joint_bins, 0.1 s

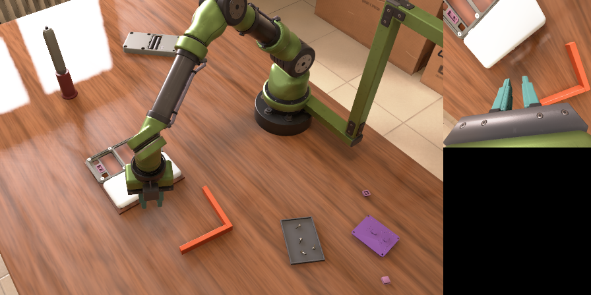R joints 3 40 23 86 -44 70 -55, 480 80 77, 2 -12 -99, -89 44 -7, 24. Camera 687 625 912, -39 -52 -76, -80 59 0

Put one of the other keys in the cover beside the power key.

120 127 127 130 130 131 143 65
